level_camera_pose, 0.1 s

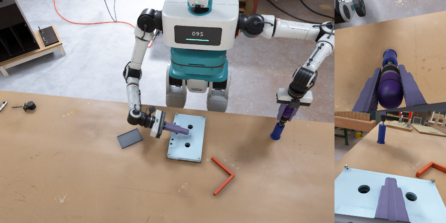R 28 1145 738, 93 33 -14, -15 -1 -99, 0. L 471 1051 739, 0 100 0, 98 0 -18, 35. Base. Camera 1210, -4 80 60, 100 5 0
R507786434593533486485499401000 L618763435500600500598500482035 B500500500

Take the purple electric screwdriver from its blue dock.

R507787435593534486485500401000 L618751434500600500598500482025
